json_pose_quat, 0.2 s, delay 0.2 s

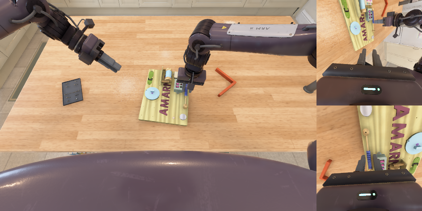R 501 -136 69, 1 0 -100, 15 99 0, 23. L 487 156 230, -19 -73 -66, -29 -60 74, 18. Base. Head 0 62. Camera 121 1 629, 47 0 -89, 0 -100 0
{"right": {"position": [0.501, -0.136, 0.069], "rotation": [0.006, 0.075, 0.997, 0.000], "gripper": 0.023}, "left": {"position": [0.487, 0.156, 0.230], "rotation": [0.411, 0.894, -0.175, -0.024], "gripper": 0.018}, "base": [0.000, 0.000, 0.000], "head": [-0.001, 1.082]}

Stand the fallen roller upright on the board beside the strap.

{"right": {"position": [0.515, -0.125, 0.095], "rotation": [-0.010, 0.231, 0.970, 0.071], "gripper": 0.036}, "left": {"rotation": [0.411, 0.895, -0.175, -0.024]}, "head": [0.000, 1.080]}
